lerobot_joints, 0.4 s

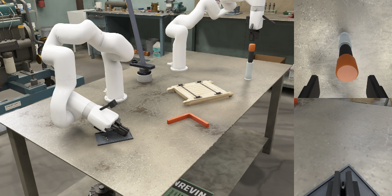R joints -77 53 -1 122 -98 -66 4, 373 -606 27, 86 28 -43, 31 -95 0, 6. L joints 106 -58 -75 100 -56 97 -149, 556 384 271, 0 0 -100, -2 -100 0, 62. Camera 1088 -1303 596, -58 71 -39, 78 62 -3
{"right_j1.pos": -77.3, "right_j2.pos": 53.3, "right_j3.pos": -1.4, "right_j4.pos": 122.3, "right_j5.pos": -97.9, "right_j6.pos": -65.9, "right_j7.pos": 4.4, "right_grip.pos": 7, "left_j1.pos": 105.6, "left_j2.pos": -58.5, "left_j3.pos": -75.0, "left_j4.pos": 100.4, "left_j5.pos": -55.9, "left_j6.pos": 97.0, "left_j7.pos": -148.6, "left_grip.pos": 70}

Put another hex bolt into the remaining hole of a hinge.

{"right_j1.pos": -77.0, "right_j2.pos": 52.1, "right_j3.pos": -1.3, "right_j4.pos": 122.8, "right_j5.pos": -98.0, "right_j6.pos": -66.0, "right_j7.pos": 5.3, "right_grip.pos": 0, "left_j1.pos": 105.6, "left_j2.pos": -58.5, "left_j3.pos": -75.0, "left_j4.pos": 100.4, "left_j5.pos": -55.9, "left_j6.pos": 97.0, "left_j7.pos": -148.6, "left_grip.pos": 70}
